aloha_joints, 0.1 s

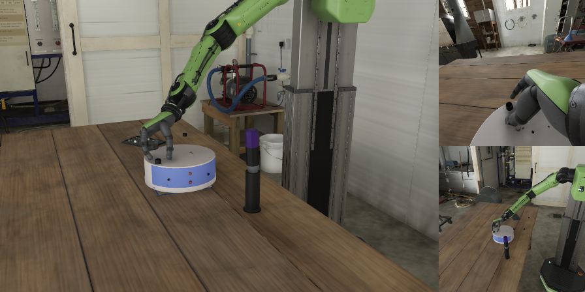R joints -17 54 56 -8 127, 368 -680 116, 65 7 -76, 13 -99 2, 26, tips 7 16 125, 15 69 125, 7 44 74, -10 40 66. Torso joints 838. Base. Camera 1520 -713 508, -94 17 -31, 18 98 -1
[-0.289, 0.934, 0.973, -0.138, 2.223, 0.27, 0.007, 0.016, 0.125, 0.015, 0.069, 0.125, 0.007, 0.044, 0.074, -0.010, 0.040, 0.066, 0.838, 0.000, 0.000, 0.000]

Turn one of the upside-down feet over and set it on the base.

[-0.365, 0.991, 1.055, -0.182, 2.304, 0.24, 0.012, 0.021, 0.125, 0.015, 0.069, 0.125, 0.007, 0.044, 0.074, -0.010, 0.040, 0.066, 0.838, 0.000, 0.000, 0.000]
